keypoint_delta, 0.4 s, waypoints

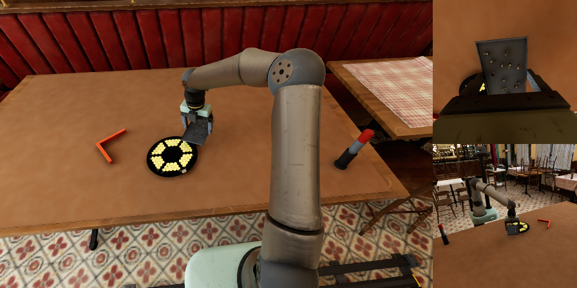R -76 579 568, 0 100 0, 95 0 -30, 96. Base. Camera 652, 0 77 64, 100 0 0

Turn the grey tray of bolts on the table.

R580502507530500541469500460
